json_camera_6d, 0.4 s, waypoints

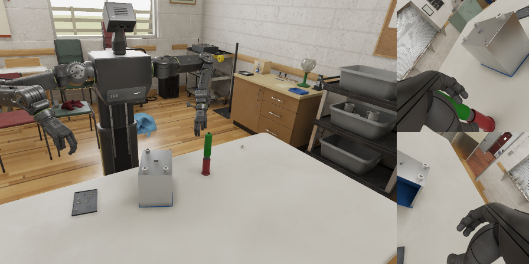R -460 60 901, -5 89 44, 92 22 -32, 36, tips 12 15 104, 20 64 106, 5 64 105, -8 34 55, -18 33 50. L -1 4 1343, 0 95 31, 11 -30 95, 37, tips 12 -15 104, 20 -65 105, 5 -64 105, -9 -34 55, -18 -33 50. Base. Camera 791, 5 -90 -44
{"right": {"position": [-0.460, 0.060, 0.901], "rotation": [0.384, -0.391, 0.837, 0.922, 0.216, -0.322], "gripper": 0.036, "thumb": [0.012, 0.015, 0.104], "index": [0.020, 0.064, 0.106], "middle": [0.005, 0.064, 0.105], "ring": [-0.008, 0.034, 0.055], "little": [-0.018, 0.033, 0.050]}, "left": {"position": [-0.001, 0.004, 1.343], "rotation": [-0.994, -0.036, 0.100, 0.106, -0.305, 0.947], "gripper": 0.037, "thumb": [0.012, -0.015, 0.104], "index": [0.020, -0.065, 0.105], "middle": [0.005, -0.064, 0.105], "ring": [-0.009, -0.034, 0.055], "little": [-0.018, -0.033, 0.050]}, "base": [0.000, 0.000, 0.000]}

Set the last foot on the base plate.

{"right": {"position": [-0.460, 0.060, 0.900], "rotation": [0.384, -0.391, 0.837, 0.922, 0.215, -0.322], "gripper": 0.036, "thumb": [0.012, 0.015, 0.104], "index": [0.020, 0.063, 0.106], "middle": [0.005, 0.064, 0.105], "ring": [-0.008, 0.034, 0.055], "little": [-0.018, 0.033, 0.050]}, "left": {"position": [0.118, 0.012, 1.447], "rotation": [-0.926, 0.175, -0.334, -0.373, -0.304, 0.876], "gripper": 0.038, "thumb": [0.012, -0.014, 0.104], "index": [0.020, -0.065, 0.105], "middle": [0.005, -0.064, 0.105], "ring": [-0.009, -0.034, 0.055], "little": [-0.018, -0.033, 0.050]}, "base": [0.000, 0.000, 0.000]}
